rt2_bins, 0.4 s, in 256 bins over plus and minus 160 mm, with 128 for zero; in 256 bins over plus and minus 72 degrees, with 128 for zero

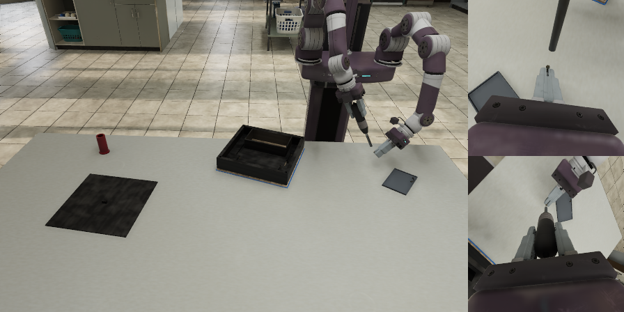R 436 -22 249, 9 48 -87, 51 73 46, 35. L 452 95 71, 16 -69 -71, -99 -8 -15, 2. Base. Camera 1685 -453 877, -82 -5 -56, -6 100 0

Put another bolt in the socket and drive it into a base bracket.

0 128 128 128 128 128 128 187 127 119 141 128 128 128 255 128 128 128
